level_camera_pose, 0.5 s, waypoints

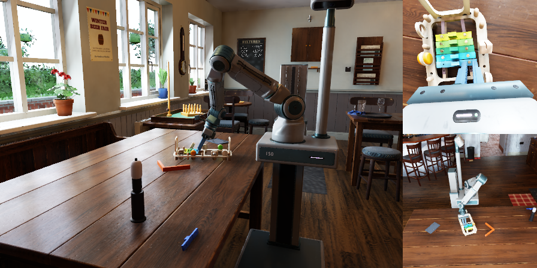R -9 398 1633, -44 90 2, 5 0 100, 11. Base. Camera 444, 0 19 98, 100 0 0
R498599658456590502505500600011 B500500500

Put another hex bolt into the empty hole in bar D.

R499592662457590508519500598011
